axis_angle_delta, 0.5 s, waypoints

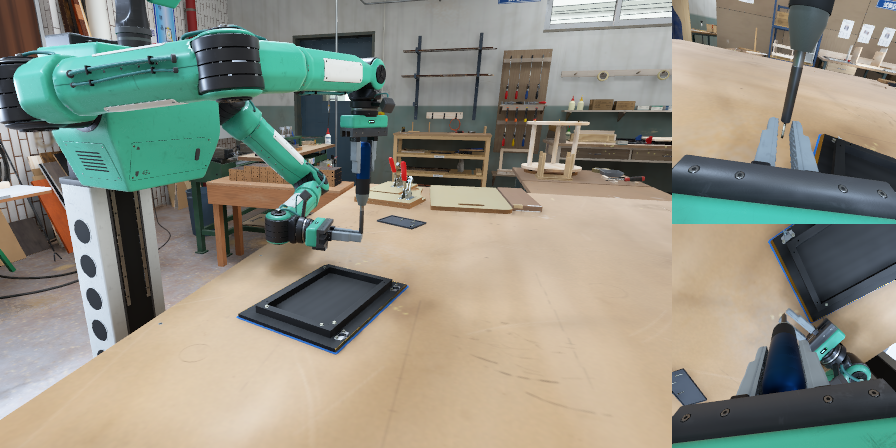R 545 203 257, 0 0 -100, -42 -91 0, 34. L 534 200 83, 96 26 -5, 26 -97 0, 14. Base. Camera 913 -687 391, -43 86 -28, 90 44 0

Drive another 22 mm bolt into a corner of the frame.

right position: 0.0 -0.1 0.2; rotation: 0.99 -0.04 -0.13 0.1; gripper: 0.0
left position: -0.7 -0.2 0.0; rotation: 0.99 -0.10 -0.09 0.1; gripper: 1.2
base: 0.0 0.0 0.0
